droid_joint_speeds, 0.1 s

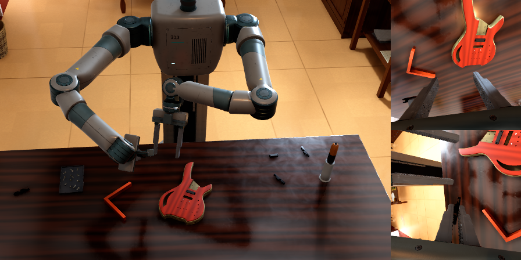R joints 90 36 -99 80 -54 103 -29, 540 -223 215, -64 16 -76, 72 -22 -66, 11. L joints 84 5 -92 119 -128 96 -85, 527 -113 207, 51 -14 -85, 30 95 3, 77. Torso joints 717. Base. Camera 1805 -134 1547, -72 7 -69, 8 100 3

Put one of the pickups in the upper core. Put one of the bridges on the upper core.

[-0.01, -0.33, 0.12, -0.41, 0.18, 0.23, 0.02, 1.00, 0.38, -0.39, -0.18, 0.00, -0.19, 0.09, 0.55, 0.40, -0.030, 0.000, 0.000, 0.00]
